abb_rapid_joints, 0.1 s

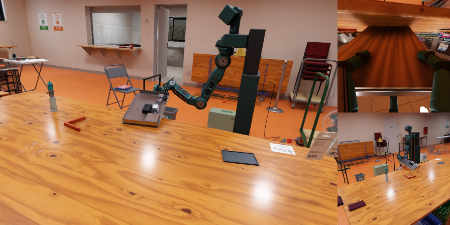R joints -12 15 109 51 -73 -110, 450 312 115, -18 98 -3, -85 -14 50, 120, tips 0 -68 152, 59 34 152, -59 34 152. Torso joints 486. Base. Camera -119 1546 494, 33 -88 -34, -93 -37 5
MoveAbsJ [-12.1,15.0,109.1,50.5,-73.1,-109.9], vmax, fine, tool0;
g_MoveTo 119.9;
Set_thumb [0.0,-68.3,152.4];
Set_index [59.4,34.3,151.7];
Set_middle [-58.8,33.9,152.3];
Set_torso [485.6];
Set_base [0.0,0.0,0.0];

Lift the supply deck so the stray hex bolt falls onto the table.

MoveAbsJ [-11.1,12.9,105.9,54.8,-69.4,-114.2], vmax, fine, tool0;
g_MoveTo 104.8;
Set_thumb [0.0,-66.3,152.7];
Set_index [55.1,31.1,153.3];
Set_middle [-58.9,34.3,152.2];
